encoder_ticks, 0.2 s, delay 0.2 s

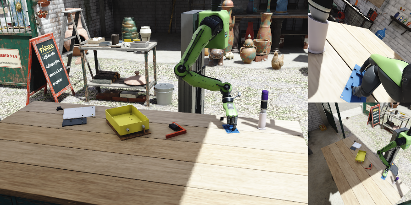R joints -26 41 107 -67 80, 324 -438 776, 0 0 -100, 55 -84 0, 29, tips 15 16 124, 16 76 125, 6 44 64, -10 42 56. Torso joints 757. Base. Camera 766 -2095 1590, -47 81 -37, 87 49 -3
1751,2520,3265,1290,2962,29,15,16,124,16,76,125,6,44,64,-10,42,56,757,0,0,2048

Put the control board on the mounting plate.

1748,2524,3273,1285,2965,14,16,32,121,17,59,122,6,45,62,-11,43,55,757,0,0,2048
